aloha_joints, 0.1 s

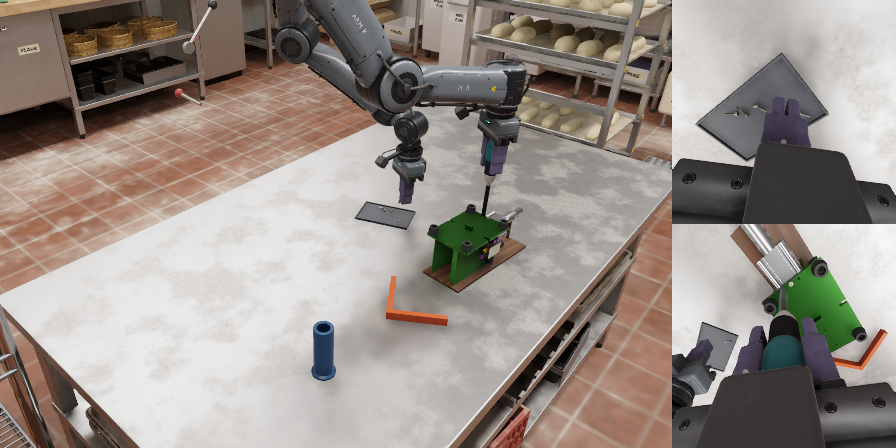R joints 27 -9 -24 58 -44 -84 59, 501 13 1011, 0 1 -100, 19 -98 -1, 34. L joints -1 11 -21 67 -21 -60 55, 346 199 820, 0 0 -100, 27 -96 0, 2. Torso joints 716. Base. Camera 51 -1183 1616, 6 84 -53, 100 -7 1
[-0.018, 0.197, -0.358, 1.171, -0.375, -1.052, 0.968, 0.02, 0.477, -0.157, -0.424, 1.007, -0.774, -1.469, 1.021, 0.36, 0.716, 0.000, 0.000, 0.000]

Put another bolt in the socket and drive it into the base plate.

[-0.025, 0.186, -0.300, 1.221, -0.398, -1.107, 0.993, 0.00, 0.491, -0.156, -0.429, 0.994, -0.841, -1.474, 1.091, 0.26, 0.716, 0.000, 0.000, 0.000]
